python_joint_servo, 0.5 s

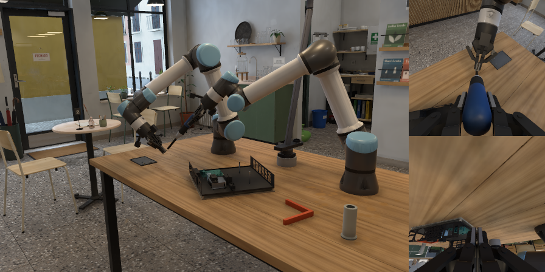R joints -21 18 104 85 72 23, 516 -374 114, -42 50 -76, -77 -64 0, 2. L joints 53 23 96 163 93 15, 410 -250 259, 45 -52 -72, -64 -76 14, 32. Camera 1423 1109 567, -61 -76 -22, -78 63 -3
right.servo_j([-0.374, 0.321, 1.816, 1.489, 1.251, 0.396])
right.gripper.move(0.002)
left.servo_j([0.928, 0.402, 1.679, 2.840, 1.622, 0.263])
left.gripper.move(0.032)

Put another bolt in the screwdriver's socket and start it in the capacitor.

right.gripper.move(0.000)
left.servo_j([0.927, 0.423, 1.667, 2.853, 1.622, 0.262])
left.gripper.move(0.000)
